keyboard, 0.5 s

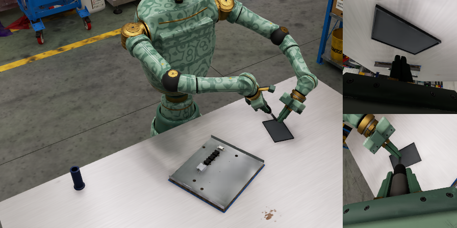R 345 1189 1447, 50 81 29, 7 29 -95, 29. L 433 1316 1497, -58 74 -34, 50 0 -87, 2. Base. Camera 1380, -4 64 77, 100 5 0

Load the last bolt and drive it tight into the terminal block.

R> x29 L> a2 r1 s1 x2
